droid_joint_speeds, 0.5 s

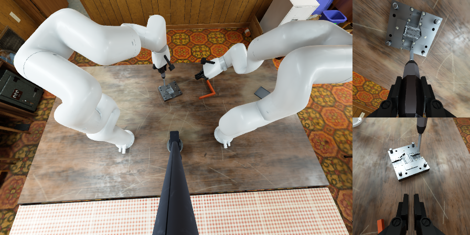R joints 12 -3 -13 144 61 60 47, 431 -182 150, 0 77 -64, 100 0 0, 8. L joints -73 -15 104 117 14 59 -116, 463 58 199, 4 2 -100, -64 77 -1, 29. Camera -104 -3 782, 36 -2 -93, -5 -100 0

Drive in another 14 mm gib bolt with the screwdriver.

[0.00, 0.00, 0.00, 0.00, 0.00, 0.00, 0.00, 0.90, -0.01, -0.01, 0.01, 0.00, 0.01, 0.00, 0.00, 1.00]
